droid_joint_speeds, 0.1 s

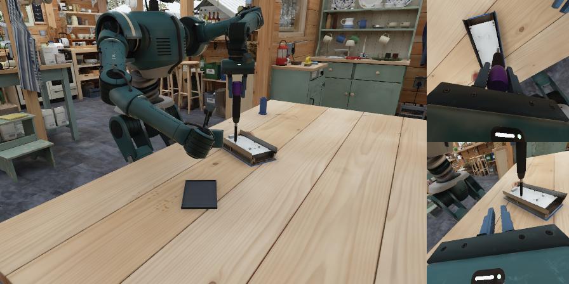R joints 59 39 -77 46 -34 107 -117, 447 -226 134, -49 84 -23, 87 50 0, 14. L joints 105 7 -104 86 -75 79 24, 445 -35 229, 0 0 -100, -79 -62 0, 35. Torso joints 402. Base. Camera 939 -918 436, -52 77 -36, 83 56 0

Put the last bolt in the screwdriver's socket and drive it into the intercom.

[0.00, 0.00, 0.00, 0.00, 0.00, 0.00, 0.00, 0.87, -0.02, -0.03, -0.01, -0.04, -0.01, -0.01, -0.01, 1.00, 0.000, 0.000, 0.000, 0.00]
